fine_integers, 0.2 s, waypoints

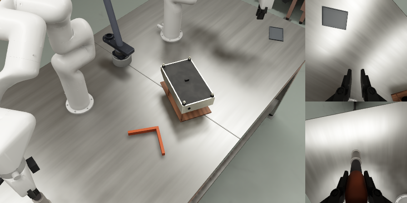R 331 -715 171, 0 0 -100, -99 16 0, 34. L 430 559 200, 0 0 -100, 61 -79 0, 20. Camera 857 -725 1065, -41 46 -79, 74 67 0
33105,-71468,17072,-20294,23906,17,3404,42971,55945,20012,-29711,-10164,-36,2007

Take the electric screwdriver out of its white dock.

33056,-71446,17038,-20287,23916,1,4,42990,55965,20020,-29711,-10168,-44,2008
